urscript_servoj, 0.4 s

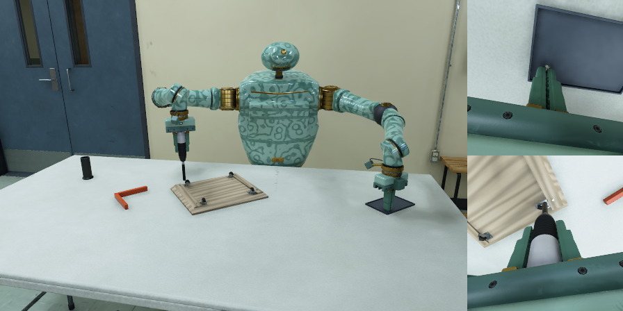R joints 118 69 -93 102 -125 123 -23, 502 -386 181, -1 1 -100, 26 -96 -1, 31. L joints 100 39 -99 56 -115 93 -161, 653 364 20, 1 1 -100, -51 86 0, 2. Torso joints 198. Base. Camera 1825 -62 578, -95 -9 -30, -9 100 -2
servoj([2.0646, 1.1982, -1.6191, 1.7850, -2.1845, 2.1396, -0.4079]) # right
rq_move(183) # right
servoj([1.7446, 0.6808, -1.7198, 0.9703, -2.0001, 1.6236, -2.8024]) # left
rq_move(251) # left
set_torso([0.198])
set_base([0.000, 0.000, 0.0000])

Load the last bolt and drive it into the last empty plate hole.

servoj([2.0832, 1.1218, -1.5483, 1.7515, -2.1051, 2.1775, -0.3630]) # right
rq_move(253) # right
servoj([1.7971, 0.7271, -1.6920, 1.0923, -1.9871, 1.6720, -2.6790]) # left
rq_move(254) # left
